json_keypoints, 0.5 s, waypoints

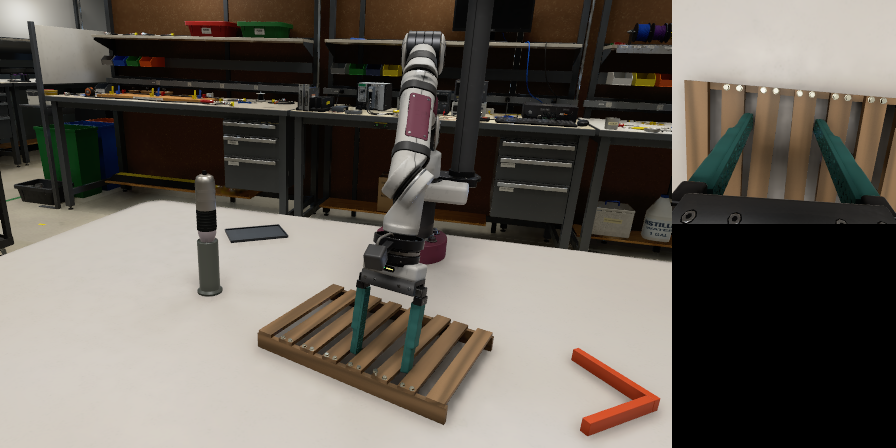R 524 35 40, 19 -5 -98, -28 -96 -1, 70. Camera 1126 136 428, -91 -27 -31, -29 96 3
{"arm": {"points": [500.5, 40.6, 157.2, 536.4, 77.7, 40.0, 511.1, -8.4, 39.4]}}

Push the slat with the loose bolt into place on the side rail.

{"arm": {"points": [499.9, 41.5, 153.4, 536.0, 78.1, 36.1, 510.6, -8.0, 35.7]}}
